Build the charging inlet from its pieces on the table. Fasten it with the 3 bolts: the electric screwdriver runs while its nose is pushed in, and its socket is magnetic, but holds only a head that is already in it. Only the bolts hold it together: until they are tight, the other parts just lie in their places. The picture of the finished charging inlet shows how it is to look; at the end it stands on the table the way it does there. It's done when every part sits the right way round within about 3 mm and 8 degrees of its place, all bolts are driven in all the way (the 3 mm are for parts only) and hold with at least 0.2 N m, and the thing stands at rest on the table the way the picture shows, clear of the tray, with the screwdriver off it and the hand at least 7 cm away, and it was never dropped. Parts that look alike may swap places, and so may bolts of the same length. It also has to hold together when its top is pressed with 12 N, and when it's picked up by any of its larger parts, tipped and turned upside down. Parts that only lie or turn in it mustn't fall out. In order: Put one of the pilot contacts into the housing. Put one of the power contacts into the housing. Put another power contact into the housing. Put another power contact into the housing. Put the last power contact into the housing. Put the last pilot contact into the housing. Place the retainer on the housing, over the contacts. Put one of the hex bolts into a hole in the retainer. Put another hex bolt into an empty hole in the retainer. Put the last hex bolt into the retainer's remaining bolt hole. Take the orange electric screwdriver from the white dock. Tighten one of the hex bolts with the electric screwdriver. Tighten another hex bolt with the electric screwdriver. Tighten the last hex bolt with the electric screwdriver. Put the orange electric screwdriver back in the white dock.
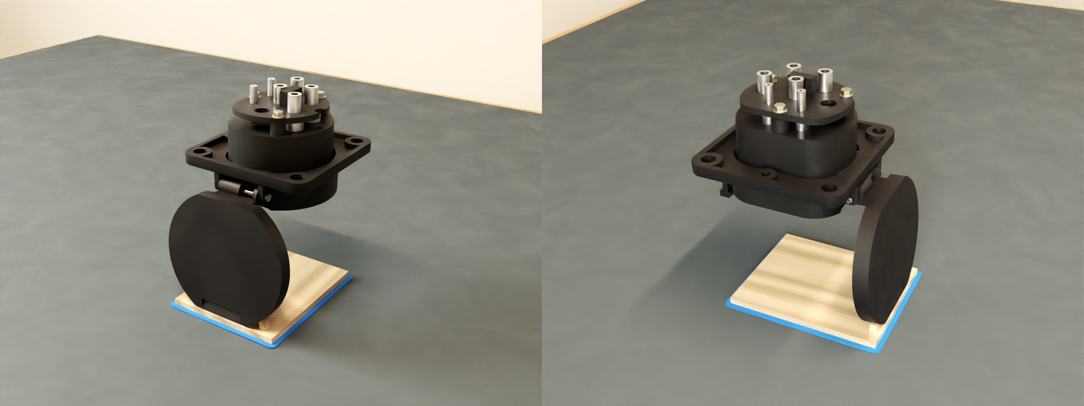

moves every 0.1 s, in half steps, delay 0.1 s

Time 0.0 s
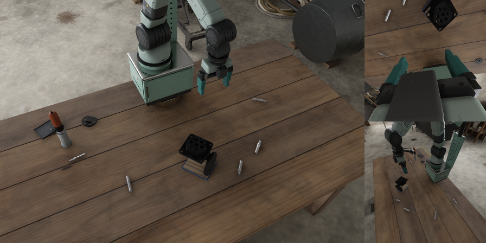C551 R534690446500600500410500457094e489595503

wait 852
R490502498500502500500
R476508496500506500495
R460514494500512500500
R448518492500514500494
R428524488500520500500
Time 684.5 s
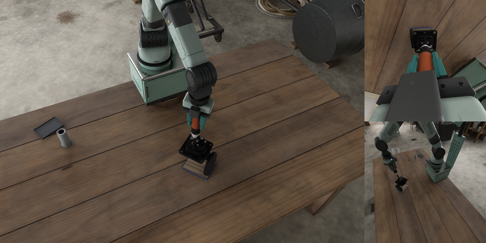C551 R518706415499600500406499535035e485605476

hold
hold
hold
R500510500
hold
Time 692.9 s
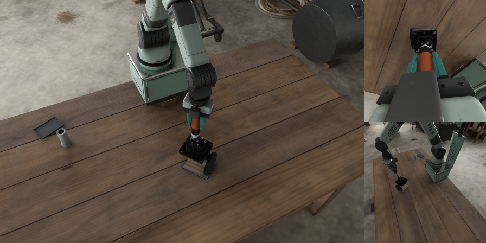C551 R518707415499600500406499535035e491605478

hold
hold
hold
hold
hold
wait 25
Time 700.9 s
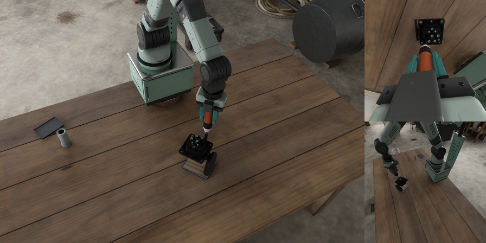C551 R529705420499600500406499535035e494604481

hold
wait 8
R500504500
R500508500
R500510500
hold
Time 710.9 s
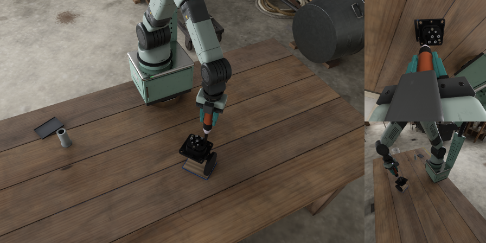C551 R529707420499600500406499535035e498605482

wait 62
R500508500
R500502502
R500494502
R500480502
R492472506
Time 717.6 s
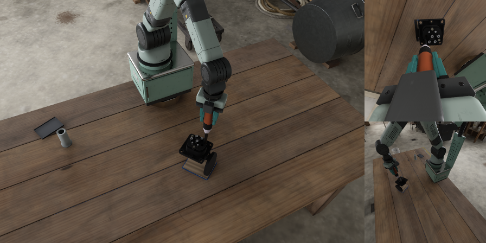C551 R529706420499600500406499535035e498604483

R472470516
R454480524500502500500
R448490528
R452498524
R466510518
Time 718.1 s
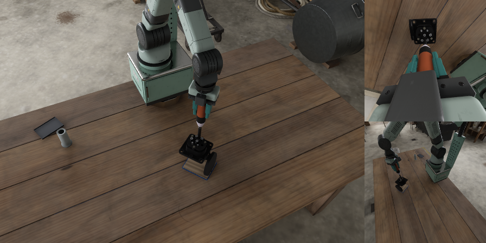C551 R521701425500600500407500536035e492600489

R484518510
R496516504
R498510500
hold
R500506498
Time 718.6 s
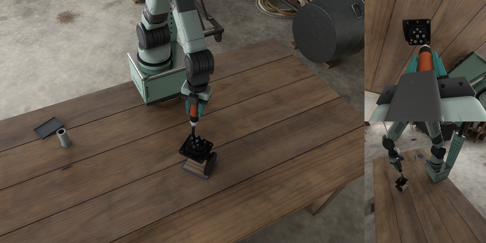C551 R517704427499600500407499536035e491600490

R504504498
R506504500
R506500502
R504500504
R502500504
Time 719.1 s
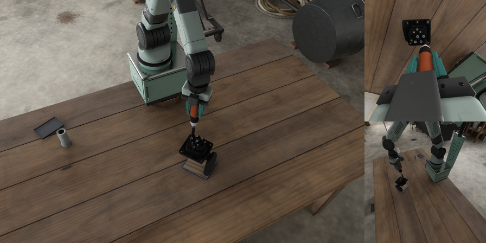C551 R517705427498600500407498536035e491600489

R500500504
R498500504
R496500502
R496500500
R496500498
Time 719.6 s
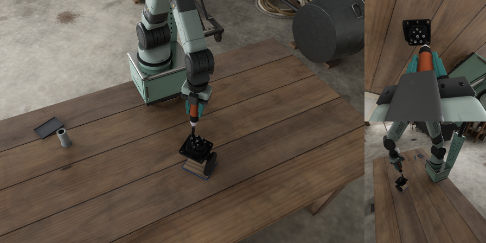C551 R517705428499600499407500536035e491599490

R498500496
R500500496
R502500500
R504498502
hold
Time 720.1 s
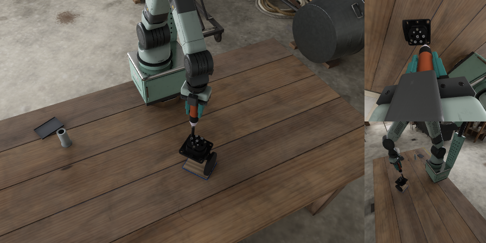C551 R516705427500600500407500536035e491600490

hold
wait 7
R500502500
R500506500
R500512500
hold
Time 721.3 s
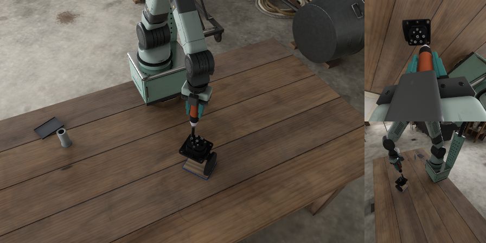C551 R517705427499600500407499536035e491600490

hold
R500508500
hold
R500510502
hold
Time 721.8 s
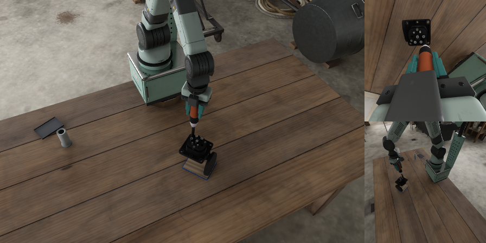C551 R517706427499600500407499536035e491600489

hold
R500510500
hold
hold
R500510502
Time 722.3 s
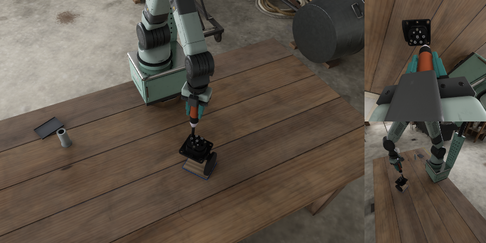C551 R517706427499600500407499536035e491600489

hold
R500510502
hold
R500510500
hold
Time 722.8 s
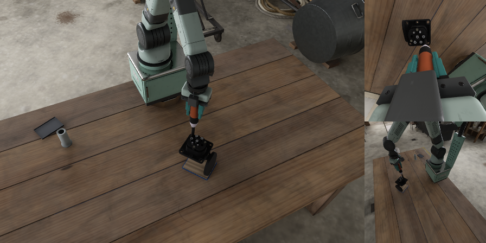C551 R517706427499600500407499536035e491600489

R500510500
hold
R500512502
hold
hold
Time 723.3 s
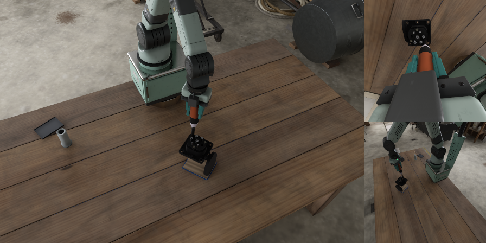C551 R517706427499600500407499536035e492600489

R500510500
hold
hold
R500510502
hold
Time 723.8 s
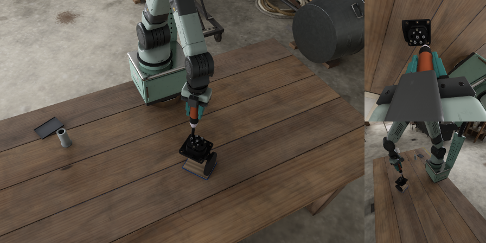C551 R517706427499600500407499536035e492600489

R500510502
hold
R500510500
R500512500
hold
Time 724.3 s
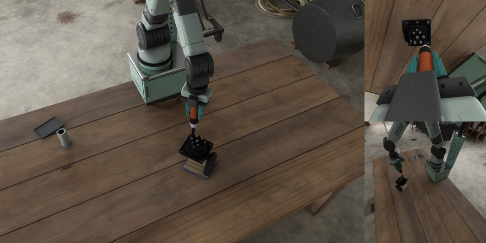C551 R517707427499600500407499536035e492600489

hold
hold
hold
hold
hold
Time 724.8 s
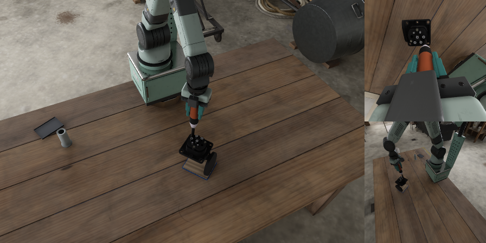C551 R517707427499600500407499536035e492600488

hold
hold
hold
hold
hold
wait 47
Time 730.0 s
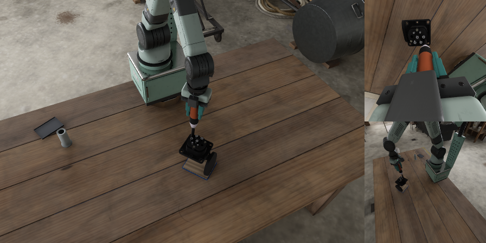C551 R517707427499600500407499536035e492600488

hold
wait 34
R500506502
R500498502
R500486502
R500472500
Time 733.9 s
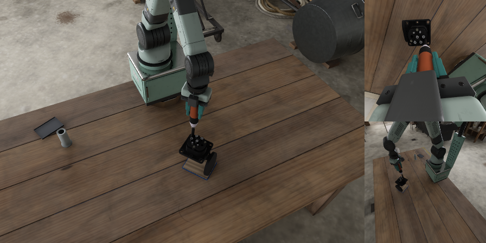C551 R517706427499600500407499536035e491600489

R488454494
R468442486
R442450476
R420468468
R406484462
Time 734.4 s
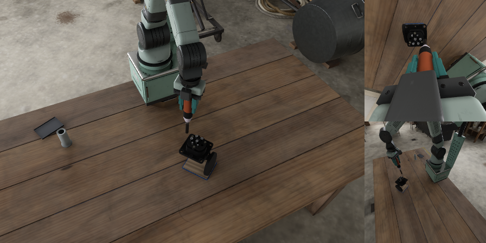C551 R508695424500600500407500536035e487598493

R404488458
R404486458
R400486462500498500500
R394488470
R390492478
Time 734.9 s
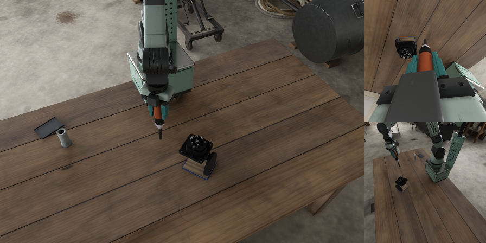C551 R482692414500600500406500535035e481599488

R388496490
R388498500
R390500510
R394502518
R396504526
